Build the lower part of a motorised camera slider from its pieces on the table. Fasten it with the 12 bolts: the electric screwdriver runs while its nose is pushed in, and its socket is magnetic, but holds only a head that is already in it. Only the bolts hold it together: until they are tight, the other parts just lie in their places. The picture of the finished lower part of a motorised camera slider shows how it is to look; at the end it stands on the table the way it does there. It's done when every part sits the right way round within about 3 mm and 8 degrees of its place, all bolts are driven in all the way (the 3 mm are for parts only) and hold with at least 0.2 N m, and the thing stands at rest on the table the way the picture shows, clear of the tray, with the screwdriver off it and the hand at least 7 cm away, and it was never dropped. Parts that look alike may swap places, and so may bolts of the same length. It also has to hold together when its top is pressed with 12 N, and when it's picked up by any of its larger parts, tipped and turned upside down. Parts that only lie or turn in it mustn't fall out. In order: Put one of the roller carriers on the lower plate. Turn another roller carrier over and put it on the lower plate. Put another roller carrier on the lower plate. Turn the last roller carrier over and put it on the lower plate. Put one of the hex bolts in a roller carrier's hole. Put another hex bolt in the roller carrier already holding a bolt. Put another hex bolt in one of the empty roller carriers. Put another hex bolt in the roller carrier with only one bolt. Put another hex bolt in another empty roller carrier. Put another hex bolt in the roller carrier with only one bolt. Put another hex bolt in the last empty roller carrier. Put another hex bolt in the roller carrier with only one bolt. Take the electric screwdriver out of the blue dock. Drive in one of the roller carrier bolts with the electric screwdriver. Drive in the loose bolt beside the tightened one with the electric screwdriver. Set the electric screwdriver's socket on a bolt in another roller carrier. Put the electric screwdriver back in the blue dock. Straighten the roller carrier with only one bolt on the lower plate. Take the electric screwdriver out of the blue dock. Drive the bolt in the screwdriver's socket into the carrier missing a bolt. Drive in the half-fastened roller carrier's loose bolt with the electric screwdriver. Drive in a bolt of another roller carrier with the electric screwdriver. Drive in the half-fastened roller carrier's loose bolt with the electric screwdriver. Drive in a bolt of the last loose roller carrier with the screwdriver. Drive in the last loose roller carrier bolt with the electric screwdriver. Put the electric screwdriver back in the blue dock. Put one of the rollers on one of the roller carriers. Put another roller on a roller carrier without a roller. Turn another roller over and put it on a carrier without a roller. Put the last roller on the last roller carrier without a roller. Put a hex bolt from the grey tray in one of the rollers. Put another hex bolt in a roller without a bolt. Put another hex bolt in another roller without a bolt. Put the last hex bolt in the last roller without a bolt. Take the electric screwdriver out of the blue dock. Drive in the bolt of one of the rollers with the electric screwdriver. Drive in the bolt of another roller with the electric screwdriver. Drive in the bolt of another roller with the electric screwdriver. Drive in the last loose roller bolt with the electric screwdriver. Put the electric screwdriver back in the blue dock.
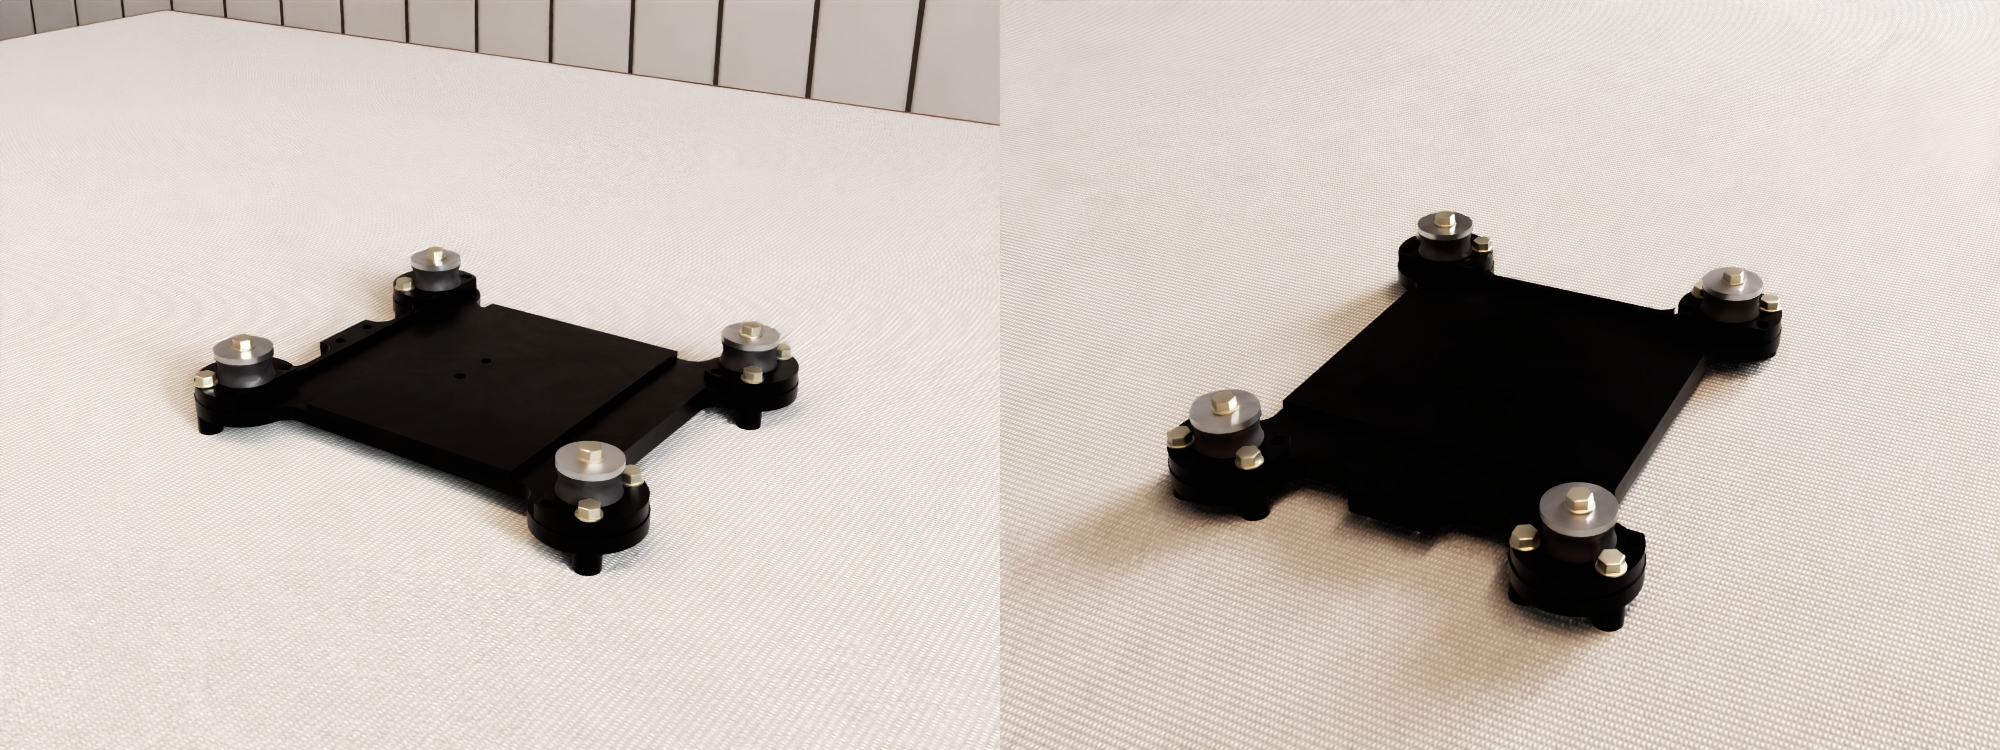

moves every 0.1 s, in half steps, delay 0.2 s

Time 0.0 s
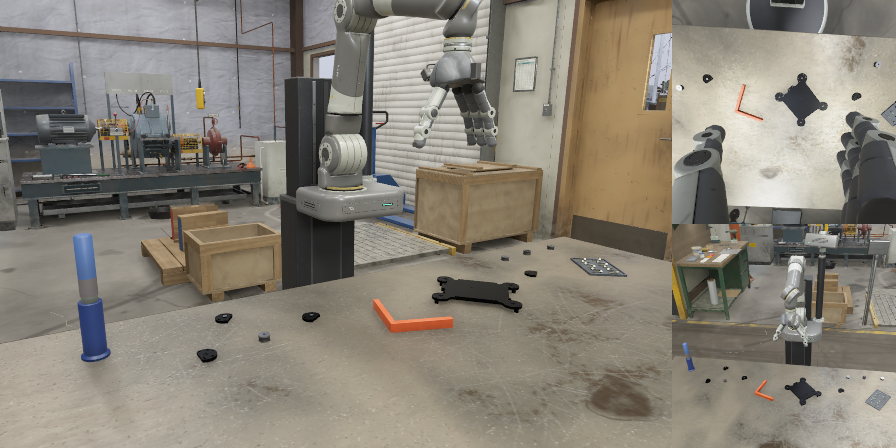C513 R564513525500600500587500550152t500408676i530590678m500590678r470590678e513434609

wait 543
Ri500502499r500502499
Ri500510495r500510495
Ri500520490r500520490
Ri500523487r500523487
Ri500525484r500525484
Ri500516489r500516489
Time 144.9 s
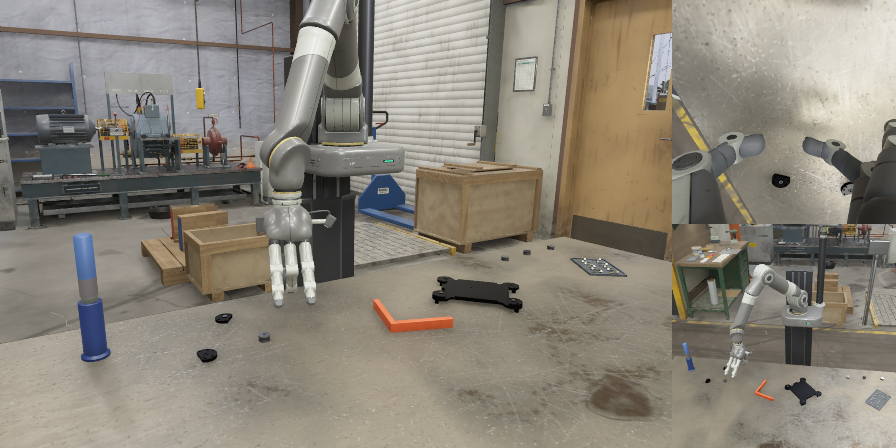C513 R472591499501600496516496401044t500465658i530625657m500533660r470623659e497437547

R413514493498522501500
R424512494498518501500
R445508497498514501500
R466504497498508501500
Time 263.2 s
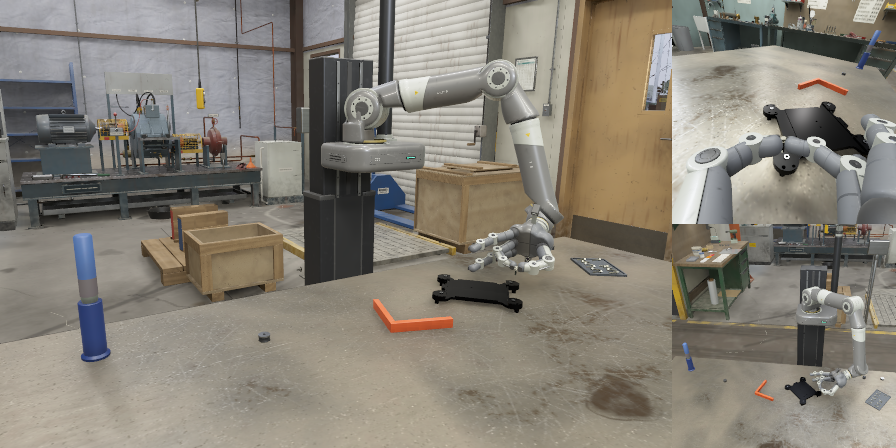C513 R609592536447532421416493554002t500486658i530606671m500511660r470605670e614478609

hold
hold
hold
hold
hold
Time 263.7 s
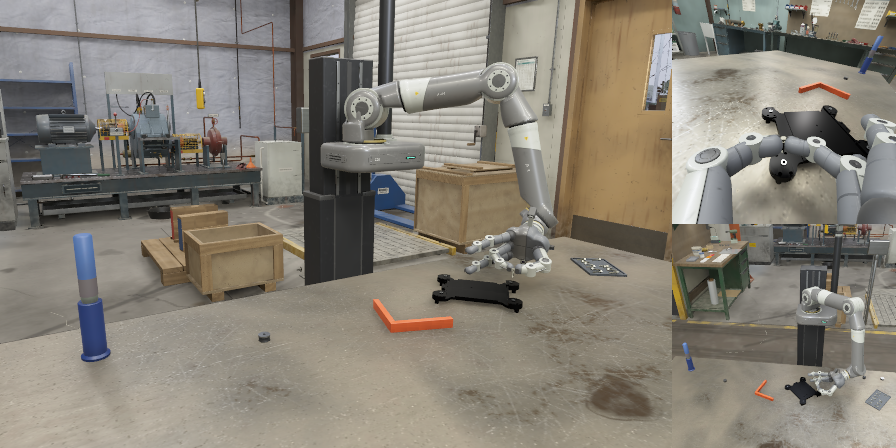C513 R607593535448529420415493553002t500486658i530606671m500511660r470605670e615480610

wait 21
R501502504
R504506507
R505510509
R505510509
R506510508
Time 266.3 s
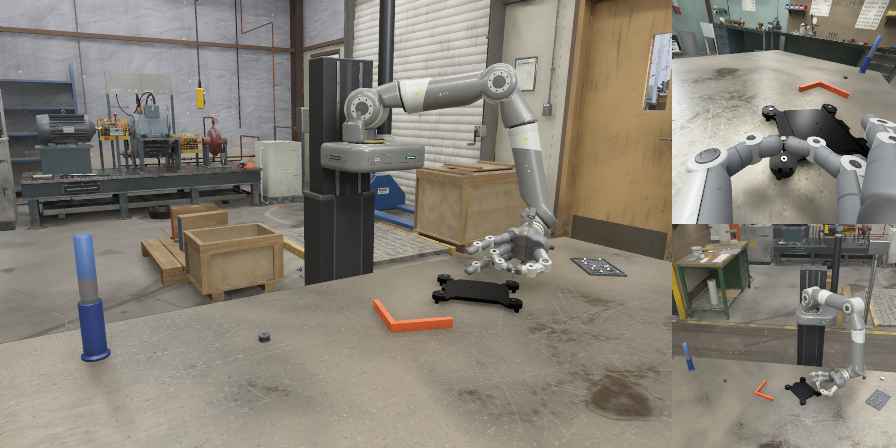C513 R608594537448529420415493553002t500486658i530606671m500511660r470605670e615481611

R508510509
R506508510
R505508509
R504506505
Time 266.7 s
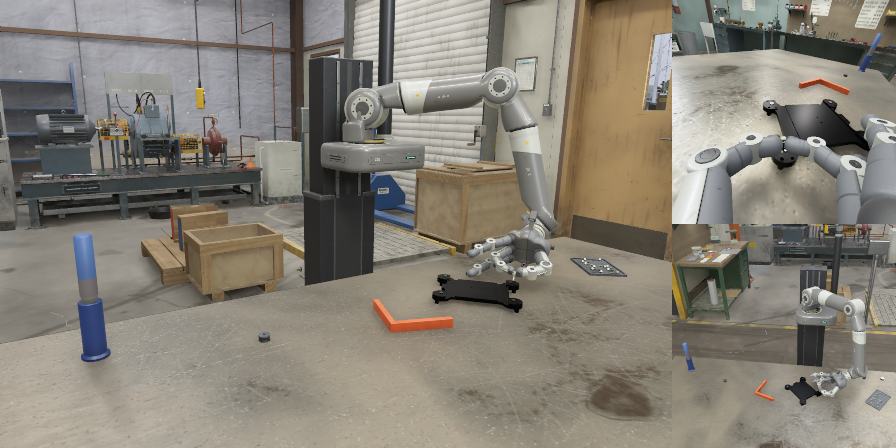C513 R610596539448529420415493553002t500486658i530606671m500511660r470605670e616483612

hold
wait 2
Rt500502499
hold
hold
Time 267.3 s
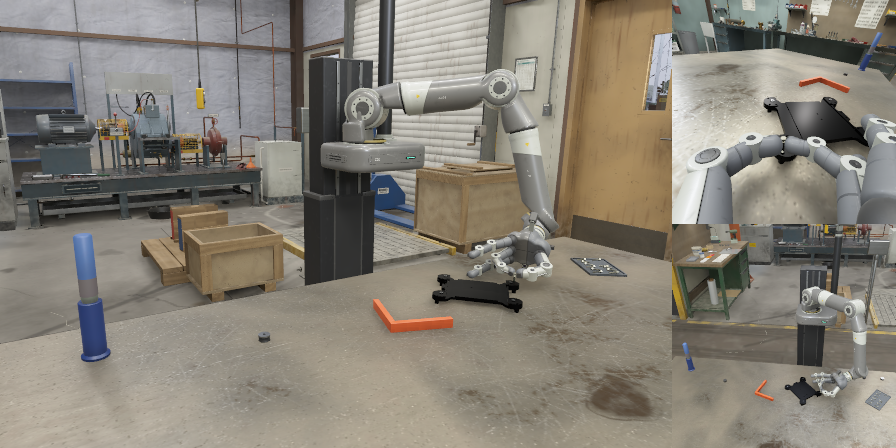C513 R610597539448529420415493553002t500486658i530606671m500511660r470605670e616484612

hold
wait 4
R500502500
R500506500
R500510500
